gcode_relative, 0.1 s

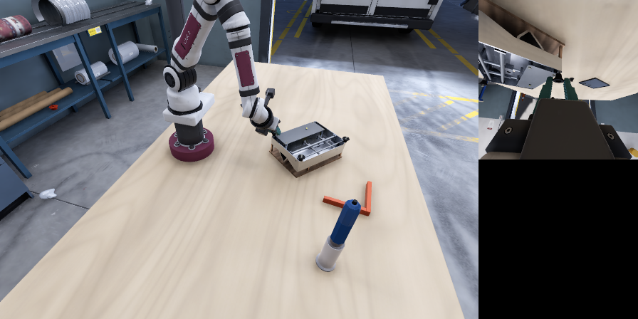R 304 67 99, 17 68 -72, -97 24 0, 22. Camera 400 -648 591, -23 71 -66, 95 30 0

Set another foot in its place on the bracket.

G91 G1 X0.0 Y0.0 Z0.0 A0.0 B0.0 C0.0 S16.7
